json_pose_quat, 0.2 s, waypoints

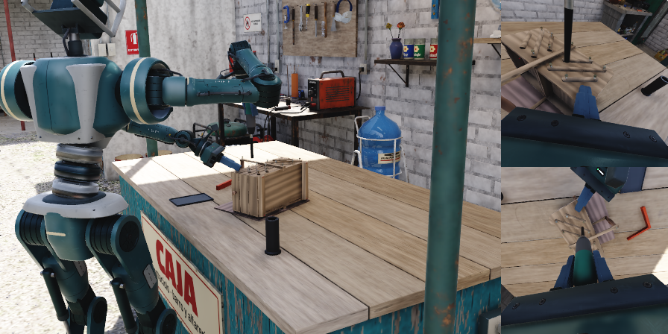R 470 -352 355, 13 -10 -99, 58 82 0, 32. L 421 -312 169, 12 -87 -47, -99 -13 -1, 0. Base. Camera -1197 -972 599, 91 34 -24, 35 -94 -3
{"right": {"position": [0.470, -0.352, 0.355], "rotation": [0.079, 0.302, 0.950, -0.027], "gripper": 0.032}, "left": {"position": [0.421, -0.312, 0.169], "rotation": [0.337, 0.644, -0.565, 0.389], "gripper": 0.000}, "base": [0.000, 0.000, 0.000]}

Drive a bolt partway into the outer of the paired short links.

{"right": {"position": [0.470, -0.352, 0.356], "gripper": 0.000}, "left": {"position": [0.421, -0.312, 0.168], "rotation": [0.336, 0.645, -0.566, 0.389]}}
